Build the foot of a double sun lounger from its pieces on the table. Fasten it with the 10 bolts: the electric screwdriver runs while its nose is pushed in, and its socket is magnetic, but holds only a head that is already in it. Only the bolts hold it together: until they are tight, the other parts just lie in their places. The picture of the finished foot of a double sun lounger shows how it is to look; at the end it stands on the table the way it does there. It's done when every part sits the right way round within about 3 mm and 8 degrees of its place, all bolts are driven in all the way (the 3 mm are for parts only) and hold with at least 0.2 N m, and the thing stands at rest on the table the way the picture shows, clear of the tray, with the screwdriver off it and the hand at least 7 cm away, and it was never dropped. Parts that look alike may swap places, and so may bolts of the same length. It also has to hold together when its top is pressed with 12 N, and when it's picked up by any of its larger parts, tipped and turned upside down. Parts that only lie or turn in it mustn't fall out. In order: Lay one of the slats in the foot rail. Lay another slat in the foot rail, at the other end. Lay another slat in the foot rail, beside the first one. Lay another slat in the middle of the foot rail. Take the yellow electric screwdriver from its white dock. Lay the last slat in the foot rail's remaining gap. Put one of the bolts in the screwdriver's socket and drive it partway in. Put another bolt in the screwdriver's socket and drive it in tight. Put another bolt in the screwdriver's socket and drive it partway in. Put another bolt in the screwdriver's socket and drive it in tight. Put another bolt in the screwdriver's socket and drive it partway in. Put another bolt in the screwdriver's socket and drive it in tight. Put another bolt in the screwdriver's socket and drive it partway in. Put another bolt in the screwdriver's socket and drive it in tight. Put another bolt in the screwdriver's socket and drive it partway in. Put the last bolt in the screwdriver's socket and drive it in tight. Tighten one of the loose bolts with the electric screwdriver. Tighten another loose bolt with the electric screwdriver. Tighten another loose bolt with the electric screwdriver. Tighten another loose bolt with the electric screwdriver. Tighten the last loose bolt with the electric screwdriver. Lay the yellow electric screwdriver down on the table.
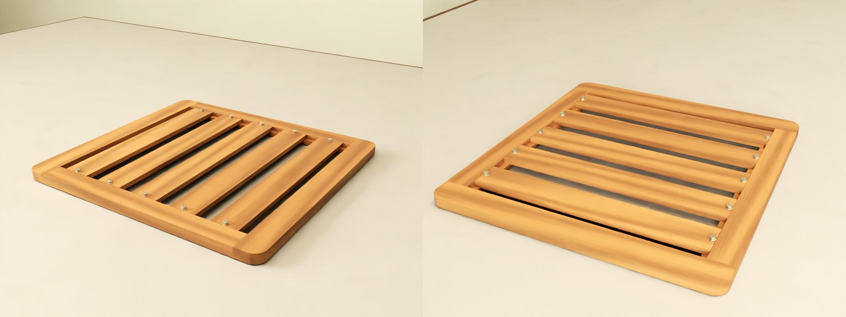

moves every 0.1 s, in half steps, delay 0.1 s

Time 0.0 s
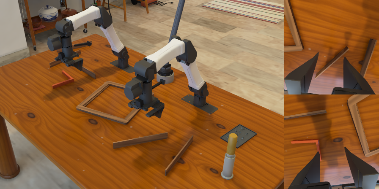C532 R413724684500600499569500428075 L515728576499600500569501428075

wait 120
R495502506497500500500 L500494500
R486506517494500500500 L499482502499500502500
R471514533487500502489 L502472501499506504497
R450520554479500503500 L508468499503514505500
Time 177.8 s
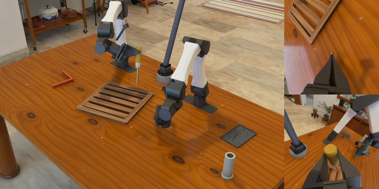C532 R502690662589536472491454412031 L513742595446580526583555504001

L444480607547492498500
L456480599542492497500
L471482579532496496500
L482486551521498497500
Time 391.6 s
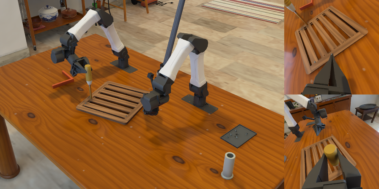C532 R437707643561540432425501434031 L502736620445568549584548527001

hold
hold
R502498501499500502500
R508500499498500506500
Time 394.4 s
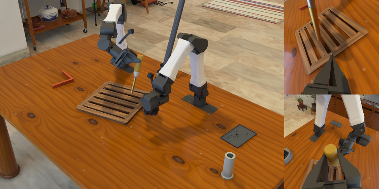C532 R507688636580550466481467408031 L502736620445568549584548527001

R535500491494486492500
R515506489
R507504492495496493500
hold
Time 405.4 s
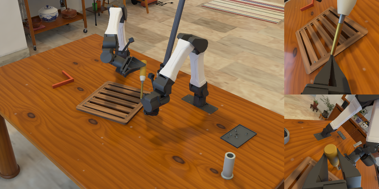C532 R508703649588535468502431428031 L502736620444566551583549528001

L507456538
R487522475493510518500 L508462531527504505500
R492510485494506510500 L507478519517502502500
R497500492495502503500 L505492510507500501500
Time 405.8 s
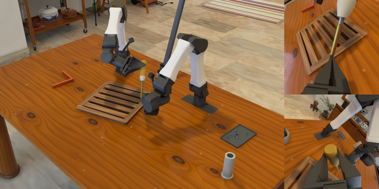C532 R507703649588535468502431428031 L502735620444565551583549528001

R500494494497500500500 L503498505503500500500
R501492496497500497500 L502502501501500498500
R501492498 L503502503
R501492498 L503502503
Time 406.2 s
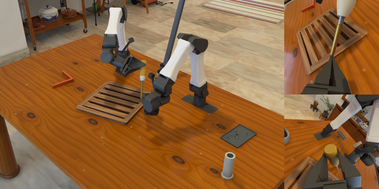C532 R508703649589534469501431427031 L502736620444566550583549528000

R501492498496498499500
hold
hold
hold
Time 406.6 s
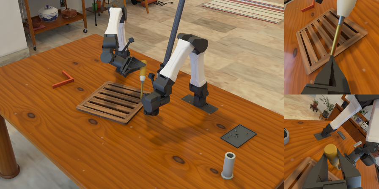C532 R508703649589535469501431427031 L502736620444566551583549528000

hold
hold
hold
hold
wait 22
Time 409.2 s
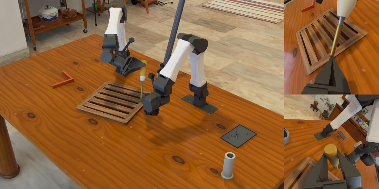C532 R508703649588535469501431427031 L502736620444566551583549528000

hold
hold
hold
hold
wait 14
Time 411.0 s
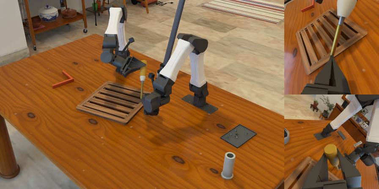C532 R508703649588535469501431427031 L502736620444566551583549528000

hold
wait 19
L503500503500500500514
L503500503500500500513
hold
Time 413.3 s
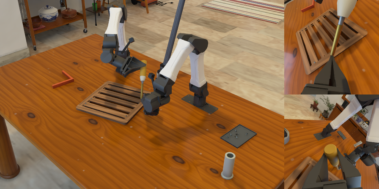C532 R508703649588535469502431427031 L502736620444566550582549528000

hold
hold
hold
hold
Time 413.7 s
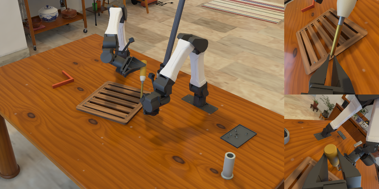C532 R508703649588535469502431427031 L502736620444566550582549528013

R499488504495498496500 L507496495500502497500
R499486510497498495500 L513490488
R497480513502496494500 L524484473495500496500
R495472509511496494500 L534480458490500496500
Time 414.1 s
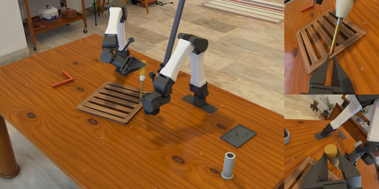C532 R507703650588535469501433426031 L504734618445567550583548528013

R495468488527504497500 L546484442479502500500
R496472459540514503500 L555490428470506503500
R499484422543530508500 L562504416462510504500
R504494398539542510500 L569516406455512503500
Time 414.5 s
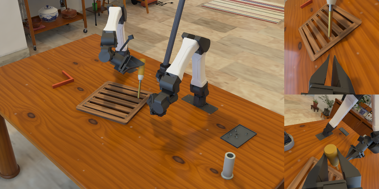C532 R506700643584546470496451413031 L514732605445573540583553516013

R507500397529544507500 L576526407453514502500
R504502413517540502500 L582530412454516497500
R502510443507526498500 L588530417457518494500
R501516472500512497500 L595526421460518491500
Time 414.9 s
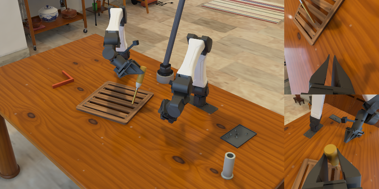C532 R506702628572555459475465409031 L526737590448582524583555495013

R502516489 L600524425462520488500
R502510494 L603522431465520485500
R504504495 L609520439468520485500
L614518448470520482500
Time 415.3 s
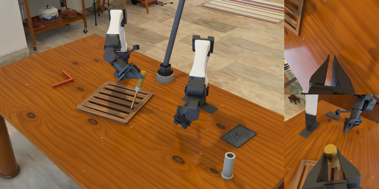C532 R506707626571556457472467410031 L547742575457590507585543469013

R503494497 L617514454475522480500
L616512458476522479500
L621510465480522477500
L621508473483522477500
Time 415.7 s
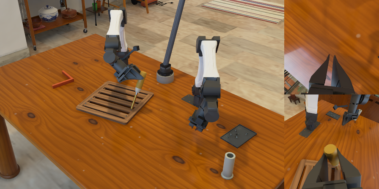C532 R506707626571556457472467410031 L569744566469595497584526452013

L622504479486524477500
L619500485488524477500
L620496490493524475500
L623494496494524473500
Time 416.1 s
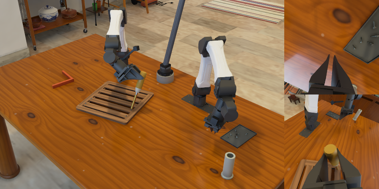C532 R506707626571556457472467410031 L592744562483598492578508438013

L621490505498524475500
L620488512500524476500
L615488518503524476500
L605492523504522477500
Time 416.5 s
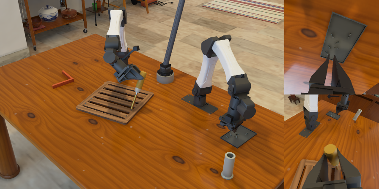C532 R506707626571556457472467410031 L614742563498600492567495426013

L581508523506516484500
L555526519506510490500
L531534513504506495500
L513528506
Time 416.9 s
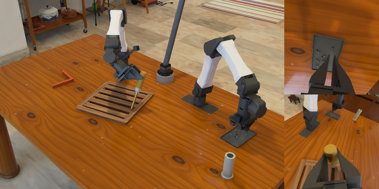C532 R506707626571556457472467410031 L626745567505600495561493421013

L506518502
hold
hold
hold
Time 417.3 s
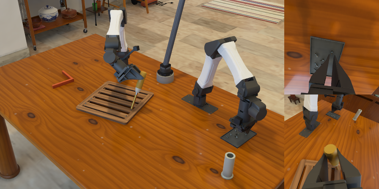C532 R506707626571556457472467410031 L626747567505600495561493421013

hold
hold
hold
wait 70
R504490498498498496500 L501506498
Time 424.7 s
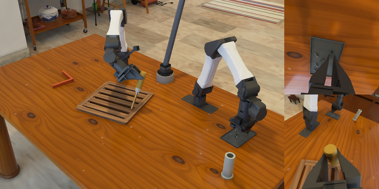C532 R506707626571556457472466410031 L626747567505600495561493421013

R506490500 L500512497
R507490501501498496500 L501516498
R508492499 L501516498
R507490498 L500512500
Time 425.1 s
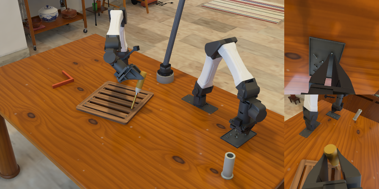C532 R507707626571556458472468410031 L626750567505600495560493421013

R505490497500498494500 L500510500498500499487
R492486491506500487500
R476482485514500475500 L500506503
R467478480518498470500
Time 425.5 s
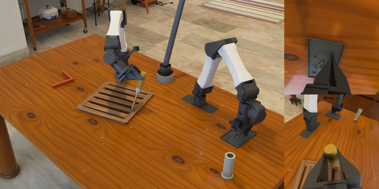C532 R505707624573555460470472409031 L626750567506600494560492421002

R462478477518496468500
R460480473516496469500
R461478474515496471500
R468480485505496476500
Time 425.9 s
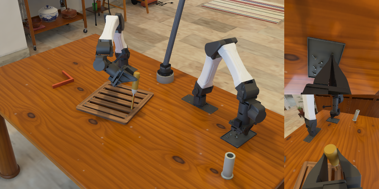C532 R497705619582546466468488406031 L626750567506600494560492421001

R479480503492496482500
R489486509486496488500
R496492507
R500494503494498495500
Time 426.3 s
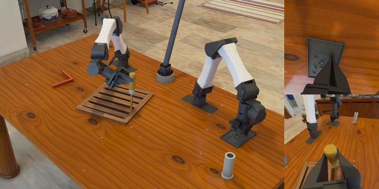C532 R494705620585540466468489406031 L626750567506600494560492421001

R502496501498500499500
R502500504500500500500
R502502507503500500500
R497502500508500497500
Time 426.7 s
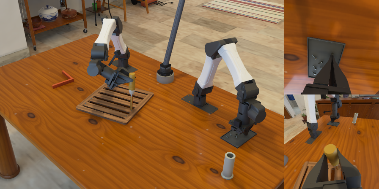C532 R494705620585540466468489406031 L626750567506600494560492421001

R492500491515500495500
R487500481518500492500
R484500476519500490500
R486500483
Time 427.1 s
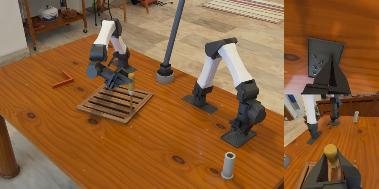C532 R492705618586540469468496405031 L626750567506600494560492421001

R494500492
hold
R499500502504500498500
hold
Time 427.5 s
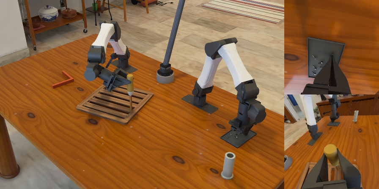C532 R491705616587539471468500405031 L626750567506600494560492421001

hold
hold
hold
R499502502
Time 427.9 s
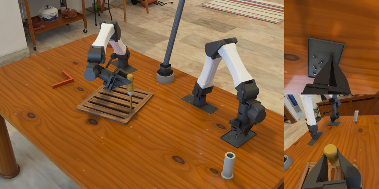C532 R491705616587539471468500405031 L626750567506600494560492421001

hold
hold
hold
hold
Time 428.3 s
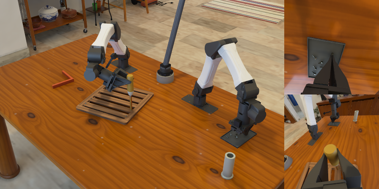C532 R491705616587539471468500405031 L626750567506600494560492421001

hold
hold
hold
hold
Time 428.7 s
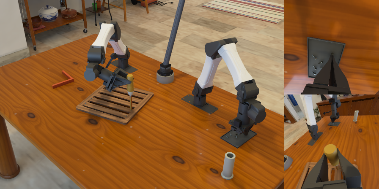C532 R491705616587539471468500405031 L626750567506600494560492421001

hold
hold
hold
hold
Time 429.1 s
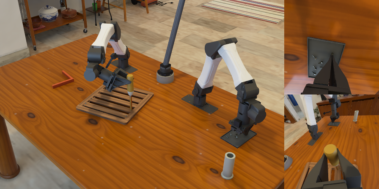C532 R491705616587539471468500405031 L626750567506600494560492421001

hold
hold
hold
hold
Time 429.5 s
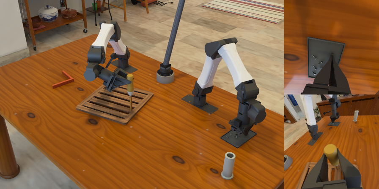C532 R491705616587539471468500405031 L626750567506600494560492421001

hold
L499504502502500501500
hold
hold
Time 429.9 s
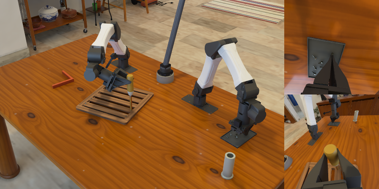C532 R491705616587539471468500405031 L626750567506600494560492421001

hold
hold
hold
hold
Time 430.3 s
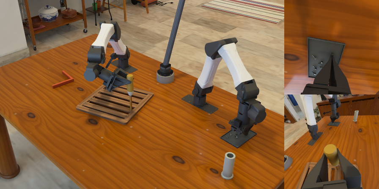C532 R491705616587539471468500405031 L626750567506600494560492421001

hold
hold
hold
hold
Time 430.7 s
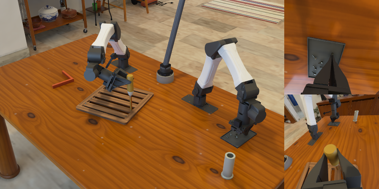C532 R491705616587539471468500405031 L626750567506600494560492421001

hold
hold
hold
hold
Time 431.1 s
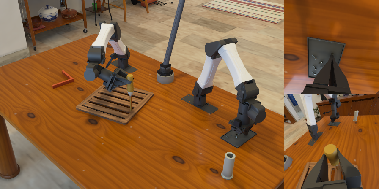C532 R491705616587539471468500405031 L626750567506600494560492421001

hold
hold
hold
hold
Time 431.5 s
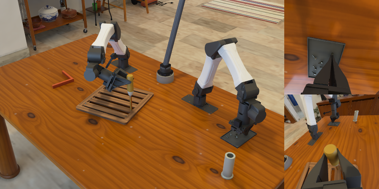C532 R491705616587539471468500405031 L626750567506600494560492421001

hold
hold
hold
hold
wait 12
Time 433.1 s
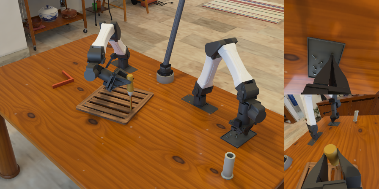C532 R491705616587539471468500405031 L626750567506600494560492421001

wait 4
R499504502 L497502500
R498512499506502502500 L496496502
R497520497508504507500 L495482503500500503500
R495532496509504511500 L493464499499498502500
R493544496511504515500 L484454494497496503500
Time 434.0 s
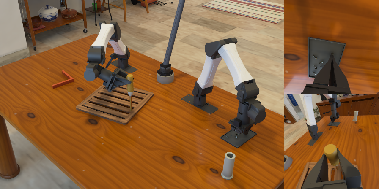C532 R491706616587539471468500405031 L626749567505600495560493421001

R490550496513506519500 L462456488496492507500
R490554499513506519500 L436470482495486512500
L410492475493482518500
L393508473493478520500
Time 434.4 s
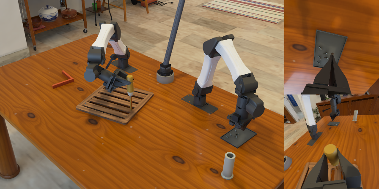C532 R491707616587540470468500405031 L618742565501600492565494425001

L382514477496478523500
R491548498514504520500 L377514483497476524500
L372512492500478524500
L371510502505478525500
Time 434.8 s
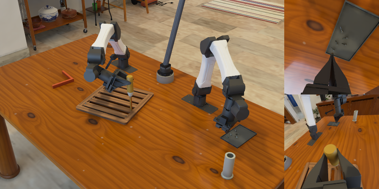C532 R491707616587540471468501405031 L599744561489599489575501434001

R490550499 L372508510507478525500
L372506516509478524500
L371502523510478525500
R490552499 L377502528513478525500
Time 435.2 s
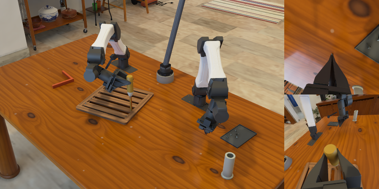C532 R491707615587540471468501405031 L575746563475596491582516445001

L382502532519478524500
R491550498 L386502536521480521500
L388500546524482521500
R491550498 L395498554525482520500
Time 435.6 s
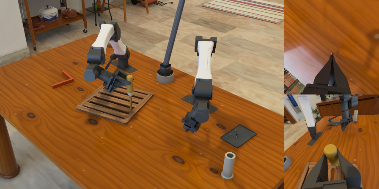C532 R491707615587540471468501405031 L550746570461592498585536462001

L398494562530482518500
R490552499 L400490566532482518500
L403488572535484515500
L406486577538484512500
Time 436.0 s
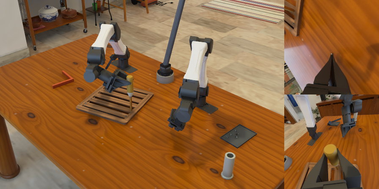C532 R491707615587540471468501405031 L533746580451587509584549477001

L412482585540484509500
R491550498 L420478592542486507500
L426476597544488504500
L434476597545488500500
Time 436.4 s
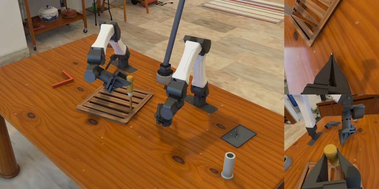C532 R491708615587540471468501405031 L515742598444578527582557502001

R490550499 L441476598546490495500
R490552499513506522500 L452478588542492494500
L465482570534494495500
L478488550522496496500
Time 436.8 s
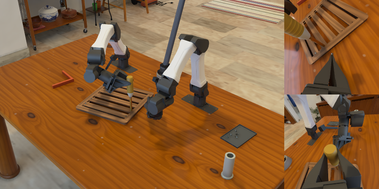C532 R492708615587540471468501405031 L505739613444571543583552521001

L488492526513498498500
hold
R490550496
hold
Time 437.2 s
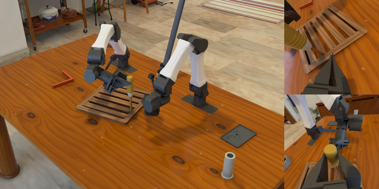C532 R491708615587540471468501405031 L503737619445568549583548528001

R489552498
hold
hold
hold
